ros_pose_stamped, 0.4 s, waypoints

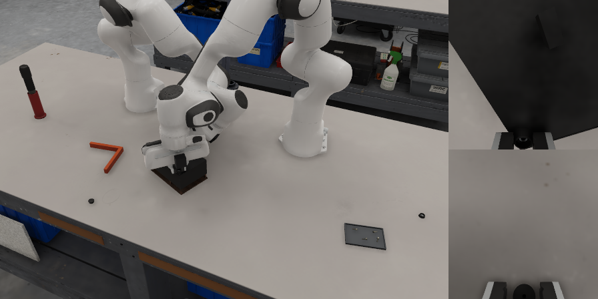R 197 -23 778, 0 -64 -76, -100 0 0, 28. L 464 53 859, -1 0 -100, -70 71 1, 16. Camera 1274 567 1697, -71 -31 -63, -41 91 1
right_pose: {position: {x: 0.1965, y: -0.0232, z: 0.7778}, orientation: {x: 0.664, y: -0.664, z: 0.243, w: 0.242}}
right_gripper: {position: 0.0283}
left_pose: {position: {x: 0.4644, y: 0.0527, z: 0.8592}, orientation: {x: 0.379, y: -0.926, z: -0.002, w: 0.005}}
left_gripper: {position: 0.0162}

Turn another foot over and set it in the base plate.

right_pose: {position: {x: 0.1961, y: -0.0226, z: 0.7780}, orientation: {x: 0.665, y: -0.664, z: 0.242, w: 0.241}}
right_gripper: {position: 0.0003}
left_pose: {position: {x: 0.4643, y: 0.0527, z: 0.8587}, orientation: {x: 0.379, y: -0.926, z: -0.002, w: 0.006}}
left_gripper: {position: 0.0004}
